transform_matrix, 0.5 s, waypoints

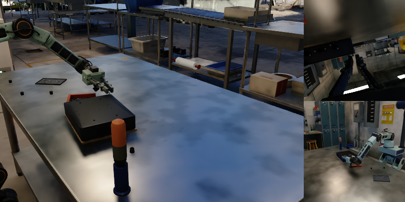R 650 -190 84, -2 -99 -14, 100 -2 -3, 12. Base. Camera 83 -1298 532, 55 74 -38, 80 -59 -1
matrix: -0.027 0.999 -0.020 0.650 0.143 -0.016 -0.990 -0.190 -0.989 -0.030 -0.143 0.084; gripper: 0.012
base: 0.000 0.000 0.000

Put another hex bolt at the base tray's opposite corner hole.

matrix: -0.026 1.000 -0.018 0.648 0.145 -0.014 -0.989 -0.184 -0.989 -0.028 -0.145 0.096; gripper: 0.028
